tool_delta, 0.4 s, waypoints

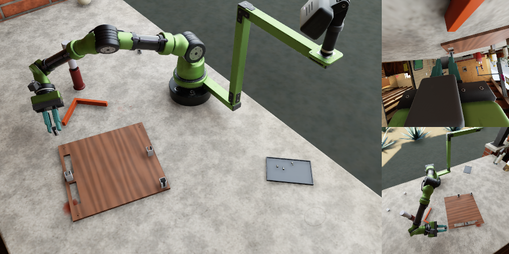R -473 908 827, 29 54 -79, 95 -5 31, 18. Camera 970, 0 74 68, 100 0 0

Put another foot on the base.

R498512545496495491482
